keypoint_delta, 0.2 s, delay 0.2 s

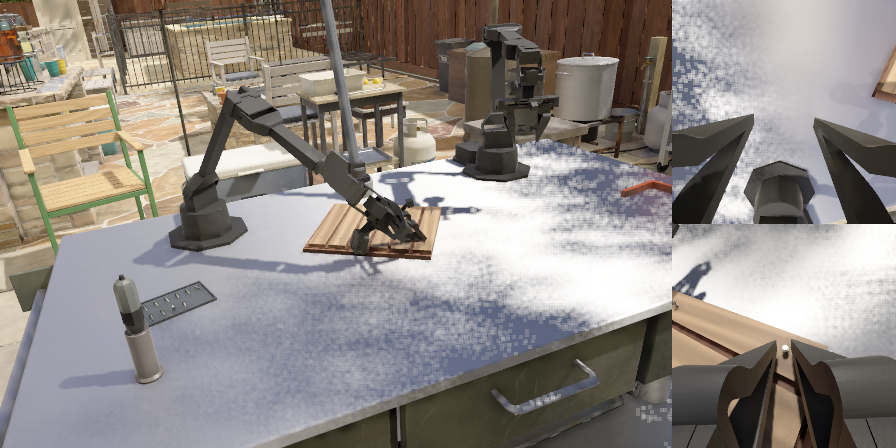R 157 537 1081, 70 67 22, 22 9 -97, 13. L 466 383 1310, -1 100 -9, -100 0 7, 54. Camera 574, -3 41 91, 100 8 0

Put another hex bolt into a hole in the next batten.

R495491499497501506499503497 L500500500500500500500500499
